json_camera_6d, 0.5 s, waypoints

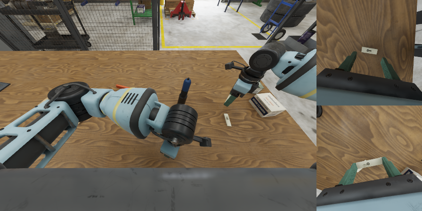R 345 -34 506, 0 58 82, 64 -63 44, 72. L 53 157 416, 1 55 83, -47 74 -48, 71. Base. Head 0 55. Camera 1246, 0 -57 -82
{"right": {"position": [0.345, -0.034, 0.506], "rotation": [-0.771, -0.520, 0.368, 0.637, -0.631, 0.443], "gripper": 0.072}, "left": {"position": [0.053, 0.157, 0.416], "rotation": [0.882, 0.387, -0.270, -0.472, 0.739, -0.480], "gripper": 0.071}, "base": [0.000, 0.000, 0.000], "head": [-0.001, 0.959]}

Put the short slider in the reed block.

{"right": {"position": [0.344, -0.033, 0.506], "rotation": [-0.771, -0.522, 0.366, 0.637, -0.635, 0.437], "gripper": 0.068}, "left": {"position": [0.055, 0.166, 0.429], "rotation": [0.886, 0.377, -0.271, -0.464, 0.745, -0.479], "gripper": 0.079}, "base": [0.000, 0.000, 0.000], "head": [-0.002, 0.959]}
